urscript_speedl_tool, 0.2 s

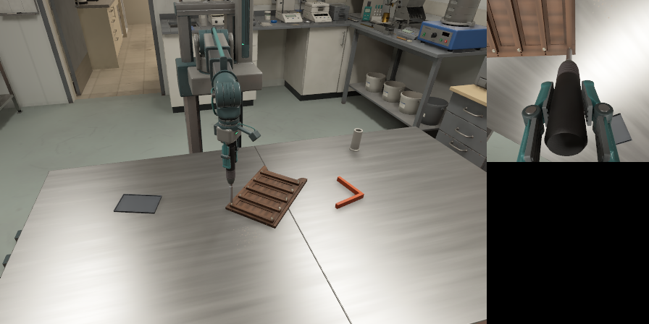R -41 569 878, 1 100 1, -49 1 -87, 31. Base. Camera 773, 0 55 84, 100 0 0

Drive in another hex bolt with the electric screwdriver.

speedl(in_tool([0.003, 0.000, 0.001, 0.00, 0.00, 0.00]), a=5)
rq_move(255)
set_base([0.000, 0.000, 0.00])
